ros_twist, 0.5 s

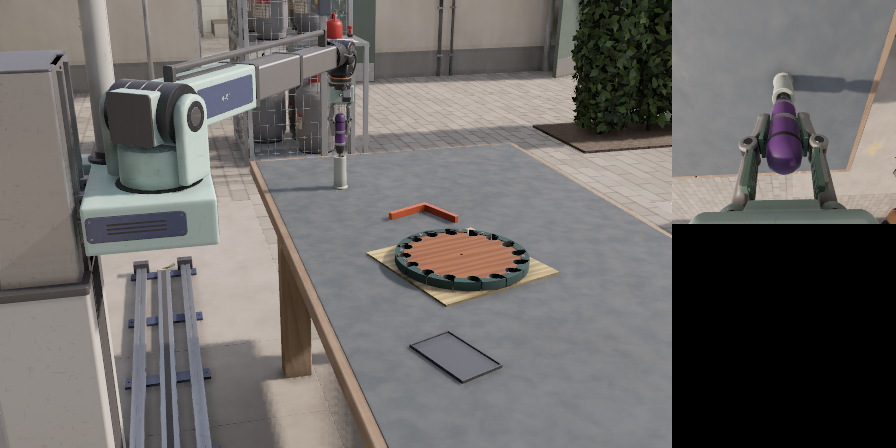R 572 727 181, -1 1 -100, -100 1 1, 32. Base. Camera 83 -1375 728, 21 91 -37, 97 -22 -1

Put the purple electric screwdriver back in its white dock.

twist: {linear: {x: 0.000, y: 0.001, z: -0.029}, angular: {x: 0.00, y: 0.00, z: 0.00}}
gripper: {position: 0.022}
cmd_vel: {linear: {x: 0.000, y: 0.000}, angular: {z: 0.000}}
